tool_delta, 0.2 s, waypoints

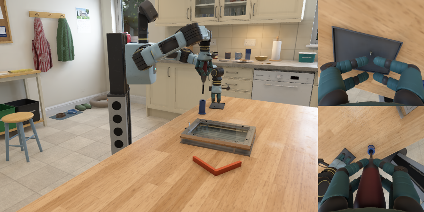R 271 230 1475, 0 100 0, -88 0 -48, 8, tips 19 -12 129, 19 12 129, -19 12 129, -19 -13 129. L 387 465 1627, -1 100 0, -13 0 -99, 8, tips 19 12 109, 19 -12 109, -19 -12 109, -19 12 109. Base. Camera 485, 0 28 96, 100 1 0

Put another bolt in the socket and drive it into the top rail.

R503501493501499497492t499511496i501480489m501481490r501520490 L500500514500500500499t500499499i500500501m500500500r500499499 B500500500
